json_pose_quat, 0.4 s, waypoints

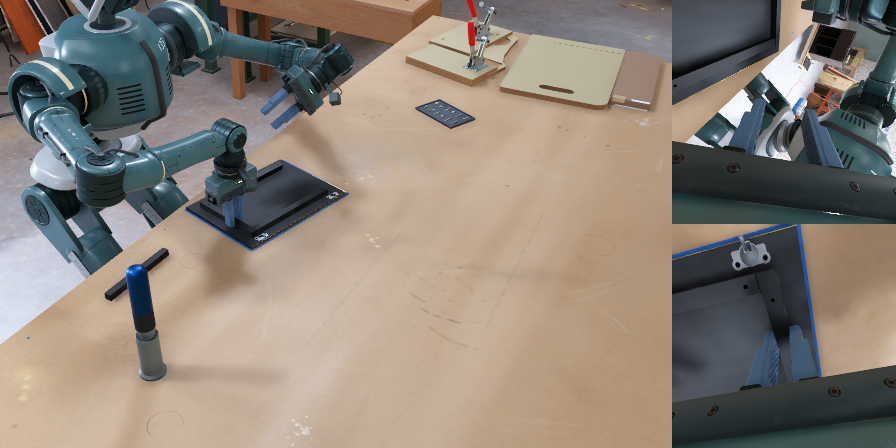R 396 -75 24, 0 0 -100, -23 -97 0, 14. L 357 146 169, -43 -75 -50, -25 -43 86, 40. Base. Camera 1249 -1188 991, -39 72 -58, 87 48 2
{"right": {"position": [0.396, -0.075, 0.024], "rotation": [0.000, 0.994, -0.114, -0.001], "gripper": 0.014}, "left": {"position": [0.357, 0.146, 0.169], "rotation": [0.482, 0.837, -0.224, -0.126], "gripper": 0.040}, "base": [0.000, 0.000, 0.000]}

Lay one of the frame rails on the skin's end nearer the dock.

{"right": {"position": [0.397, -0.075, 0.022], "rotation": [0.000, 0.996, -0.092, -0.001], "gripper": 0.000}, "left": {"position": [0.358, 0.146, 0.169]}, "base": [0.000, 0.000, 0.001]}
